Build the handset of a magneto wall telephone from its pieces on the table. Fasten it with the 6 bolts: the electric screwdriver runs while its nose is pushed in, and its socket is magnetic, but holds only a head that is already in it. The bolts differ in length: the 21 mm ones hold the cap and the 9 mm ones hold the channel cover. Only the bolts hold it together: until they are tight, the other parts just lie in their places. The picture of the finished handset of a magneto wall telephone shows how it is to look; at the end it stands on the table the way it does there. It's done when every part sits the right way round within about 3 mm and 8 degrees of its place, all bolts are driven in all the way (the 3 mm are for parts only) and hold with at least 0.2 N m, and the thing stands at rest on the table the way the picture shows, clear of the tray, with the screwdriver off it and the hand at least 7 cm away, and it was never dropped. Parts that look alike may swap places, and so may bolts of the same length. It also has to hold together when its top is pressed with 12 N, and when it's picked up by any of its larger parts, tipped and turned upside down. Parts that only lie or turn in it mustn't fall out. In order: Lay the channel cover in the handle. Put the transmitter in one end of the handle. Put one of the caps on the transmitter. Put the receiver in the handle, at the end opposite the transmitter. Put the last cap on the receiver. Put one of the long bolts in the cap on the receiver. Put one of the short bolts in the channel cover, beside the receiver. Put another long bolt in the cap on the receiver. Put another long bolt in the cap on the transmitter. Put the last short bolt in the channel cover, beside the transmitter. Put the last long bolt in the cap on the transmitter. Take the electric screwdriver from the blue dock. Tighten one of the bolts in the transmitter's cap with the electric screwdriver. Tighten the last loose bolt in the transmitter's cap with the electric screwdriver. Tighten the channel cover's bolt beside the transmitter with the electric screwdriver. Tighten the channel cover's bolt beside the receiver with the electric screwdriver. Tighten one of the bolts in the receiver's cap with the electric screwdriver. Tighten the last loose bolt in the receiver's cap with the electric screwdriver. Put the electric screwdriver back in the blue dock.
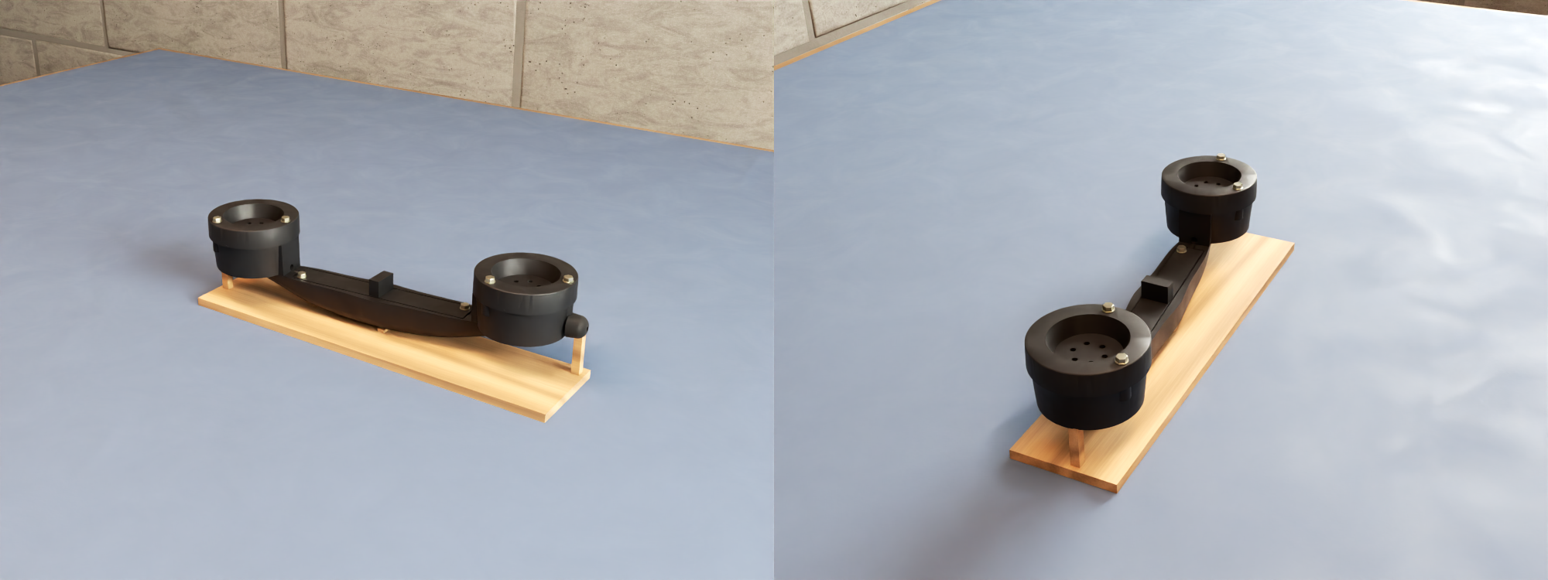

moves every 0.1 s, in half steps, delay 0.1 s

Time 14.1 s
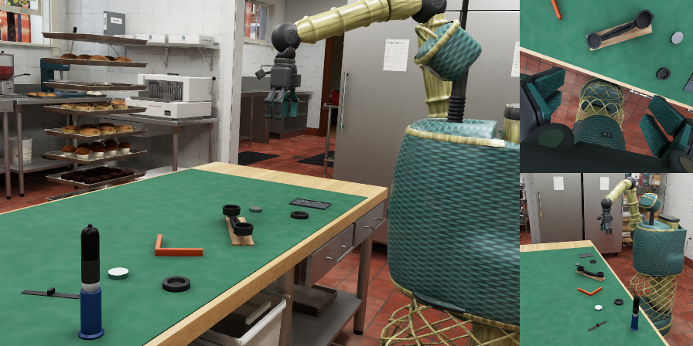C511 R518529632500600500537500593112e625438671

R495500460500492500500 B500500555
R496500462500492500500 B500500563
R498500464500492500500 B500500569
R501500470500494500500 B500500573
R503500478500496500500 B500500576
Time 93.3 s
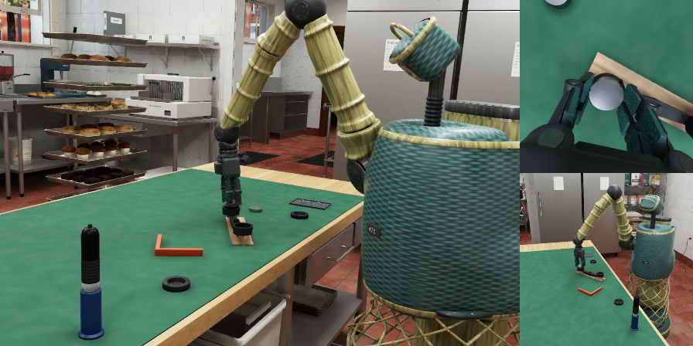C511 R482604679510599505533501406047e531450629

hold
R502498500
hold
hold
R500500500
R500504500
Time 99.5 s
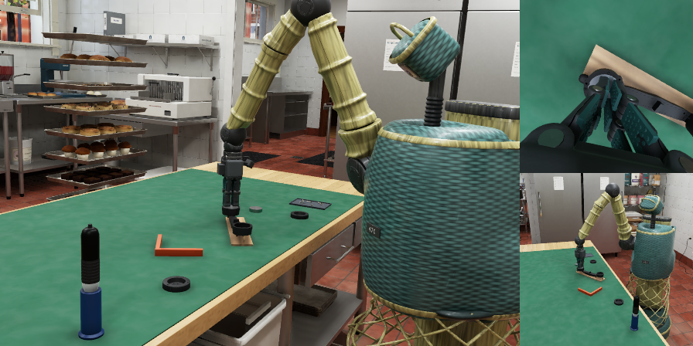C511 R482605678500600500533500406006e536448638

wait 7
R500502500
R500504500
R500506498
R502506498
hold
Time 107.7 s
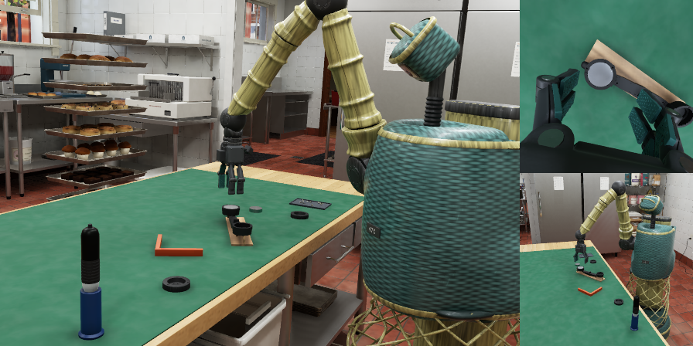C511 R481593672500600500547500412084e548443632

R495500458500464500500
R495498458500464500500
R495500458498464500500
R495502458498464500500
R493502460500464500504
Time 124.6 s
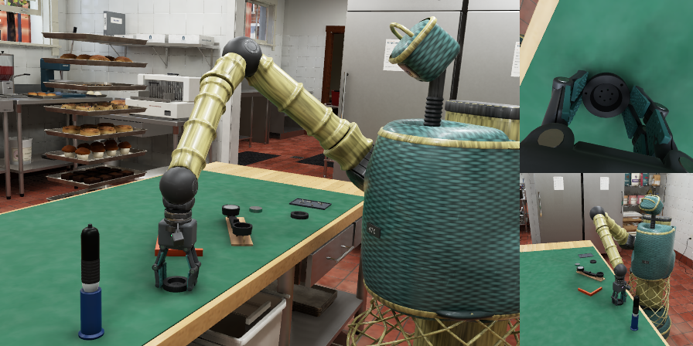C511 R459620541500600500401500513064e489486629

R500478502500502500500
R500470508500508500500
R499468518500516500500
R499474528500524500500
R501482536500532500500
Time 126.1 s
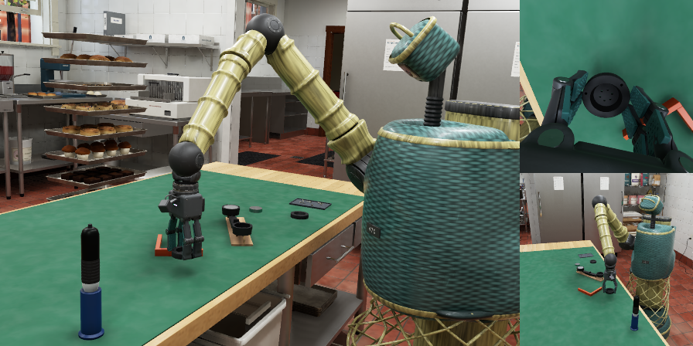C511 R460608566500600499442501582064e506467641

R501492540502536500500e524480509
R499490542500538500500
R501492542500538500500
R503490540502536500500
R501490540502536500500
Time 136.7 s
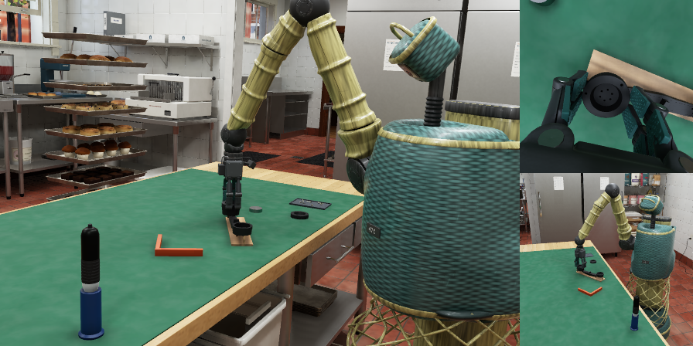C511 R483606679501600501522501403064e535448638

hold
R500500498
R502500500500502500500
R502502500500506500500
R500500502500506500500
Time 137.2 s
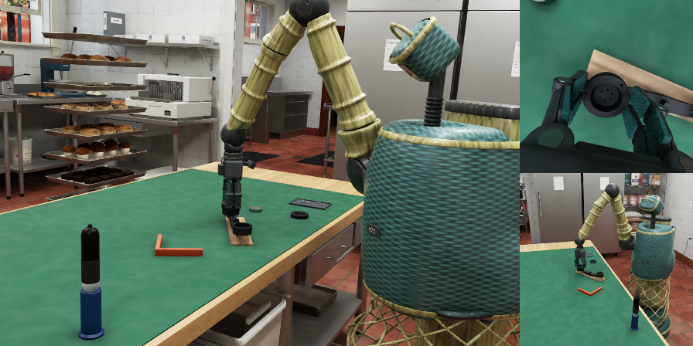C511 R483606679501600501521501402064e535448638

R500500502500504500500
hold
R498502500
R500502498500496500500
hold
hold
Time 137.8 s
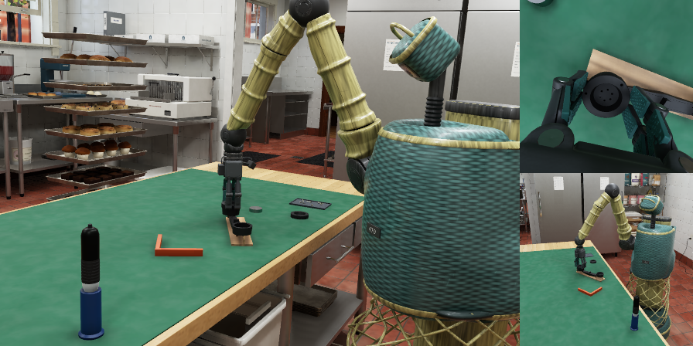C511 R483606679501600501521500402064e535448638

hold
hold
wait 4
R500502498502500498516
hold
hold
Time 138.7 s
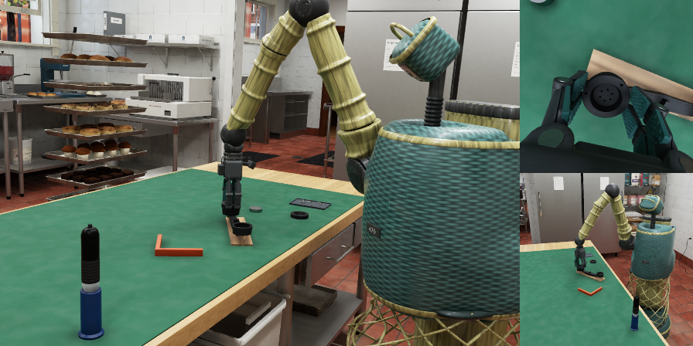C511 R483606679502600501521501402080e534448637

hold
hold
R500494500
R500486502500500500504
R502474502
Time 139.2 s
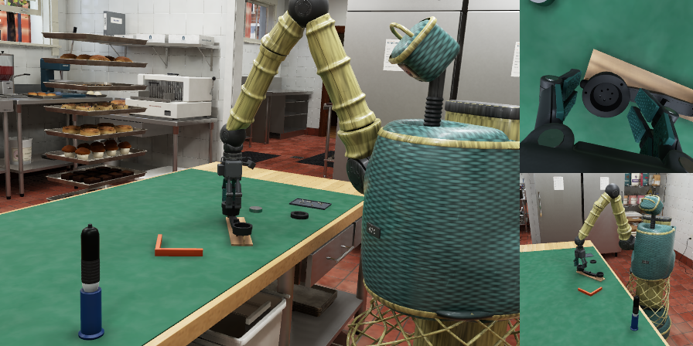C511 R483605679502600501521501402084e535448636

R502462500500500500512
R500452500
R500452500500500500505
R500462500
R500478498e520492497
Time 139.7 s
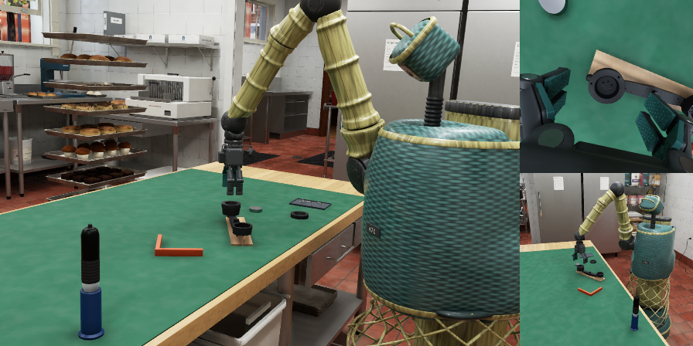C511 R483594679501600501521501402102e544445630

R500492498
R500498500
hold
hold
hold
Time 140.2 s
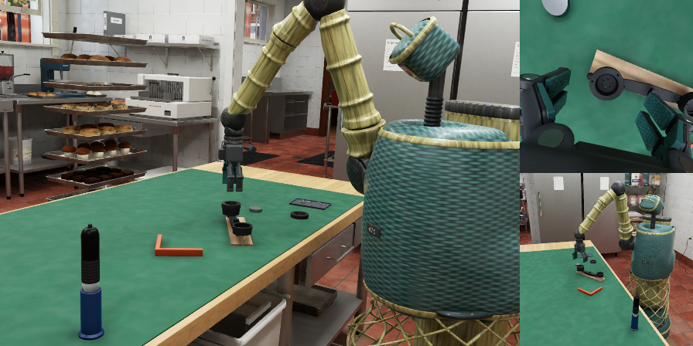C511 R483593679502600501521501402102e545444631

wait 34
R502500502
R506502512502498496500
R511506526502498488494
R516512543503496480500
R520518559505496474487
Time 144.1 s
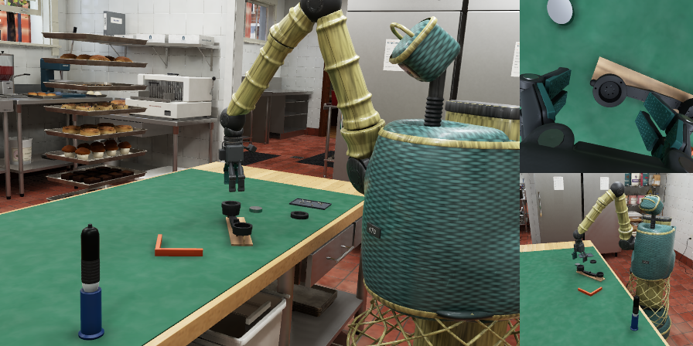C511 R485594685510599503523500403096e539447631

R526524567507496472500
R526528569509494470500
R526534567511494468500
R526540563511494468500
R524544559509494468500
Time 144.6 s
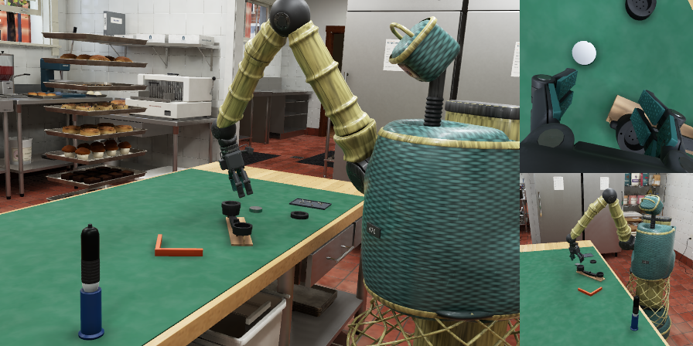C511 R492603703537592511528500404089e516460631

R524546557509494470500e408572505
R522548553511496472500
R520546547511496474500
R515534533507496482500
R509518520504498490500
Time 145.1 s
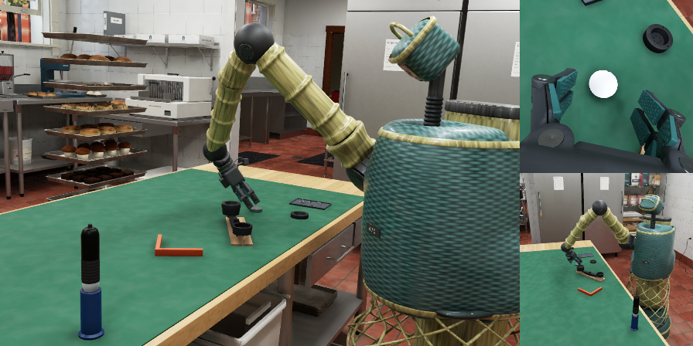C511 R497615717558579519531499405089e495479632

R506506506502498496500
hold
hold
hold
hold
R500498500
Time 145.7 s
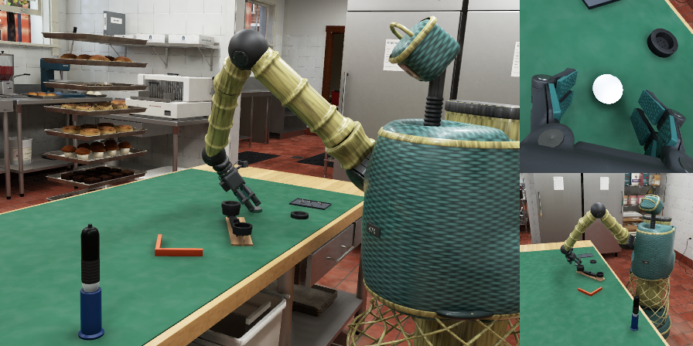C511 R498616718559578520532499405089e493481632

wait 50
R502496500e502496504
R502486500e502486504
R500472498e500474500
R500460498e498462500
R500452498e498452502
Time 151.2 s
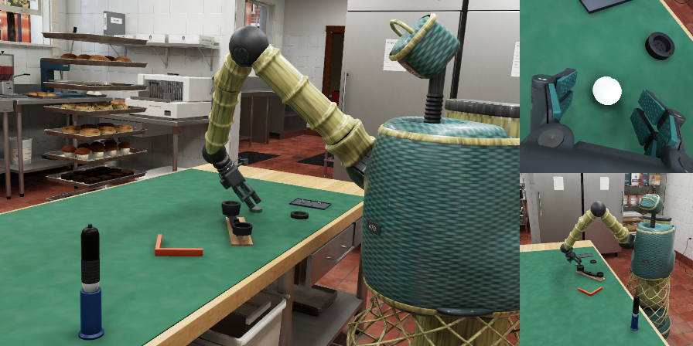C511 R498611718559578520532499405089e493475632

R502444500e498444502
R502436500e496436502
R500432500e494432502
R500432498e488428502
R500434498e482426503
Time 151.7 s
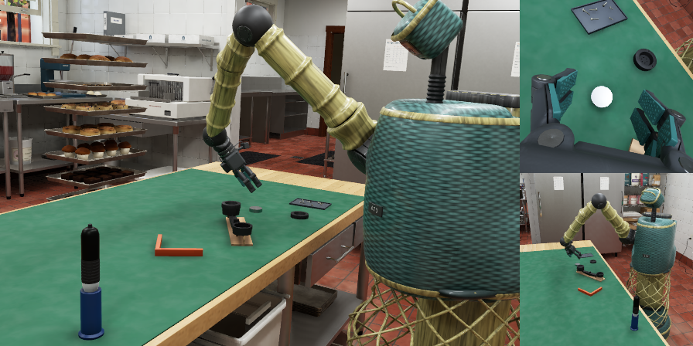C511 R498595718559578520532499405089e496459632

R500438498e474428503
R502446500e470432505
R502456500502500500500e466438505
R500466498e464448505
R500478498e466462503
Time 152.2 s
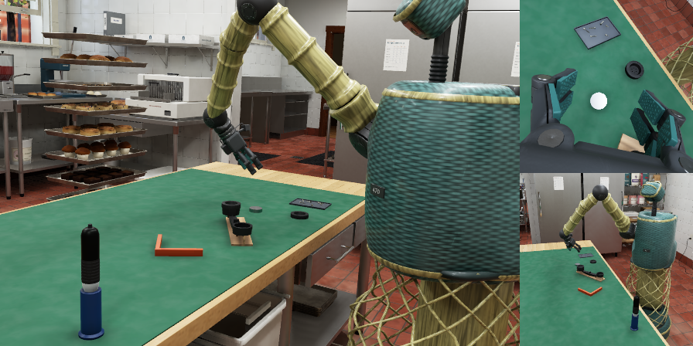C511 R498580718560578520532500405089e497446632

Re470476503
hold
hold
hold
hold
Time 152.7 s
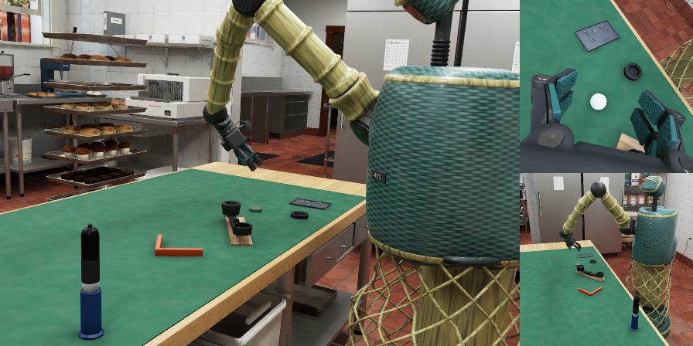C511 R498579718560578520532500405089e494444632

hold
B500500498
R506498506 B500500490
R521498521500504500500 B500500477
R540500538500510500500 B500500462
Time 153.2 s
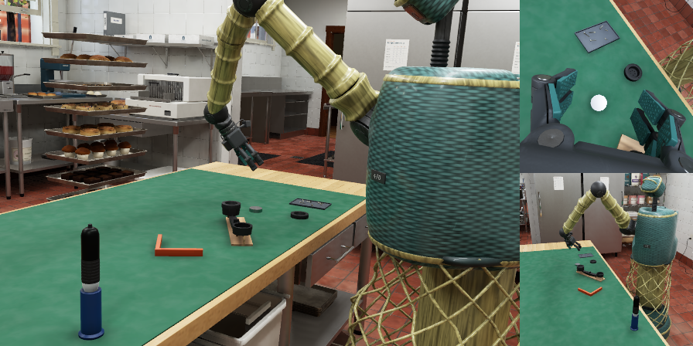C511 R501578721560578519530500404089e495444638

R551502547498512500500 B500500450
R555500545498510500500e508496554 B500500440
R552498535500510500500 B500500433
R543498524502508500500 B500500429
R529498516502504500500 B500500429
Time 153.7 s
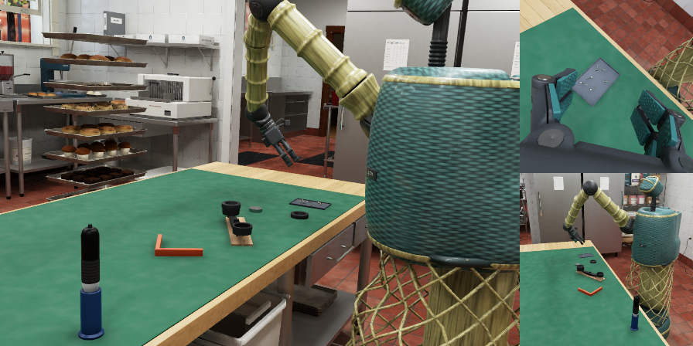C511 R546578755563578498498499400089e512443679

R514498506 B500500431
R499496498 B500500438
R481496491500496500500 B500500448
R459498484500494500500e490496476 B500500460
R443498483502490499500 B500500473
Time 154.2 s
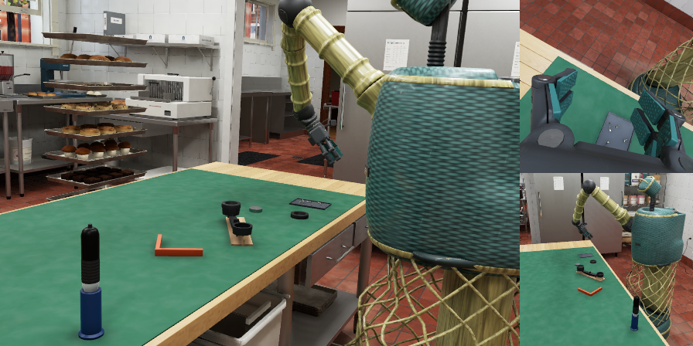C511 R585578769561578484475499403089e531443701

R432498481502488499500 B500500488
R429498479500488500500
R441498479500490500500e485498467
R464500487
R483500494500498500500
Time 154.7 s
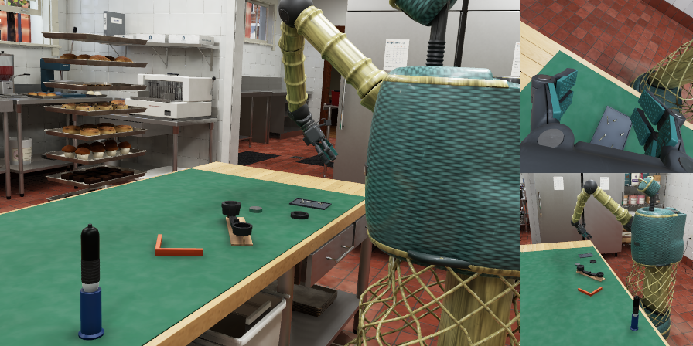C511 R574578766562577489482500402089e528444693

hold
hold
hold
hold
hold
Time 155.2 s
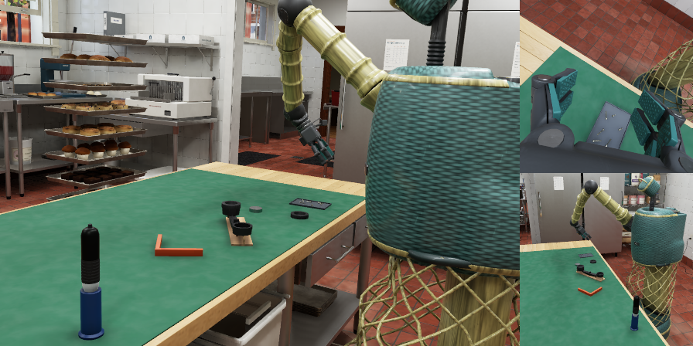C511 R573578766562577489482500402089e527444692

hold
E503500
E520500
E546500
E566500
E567500
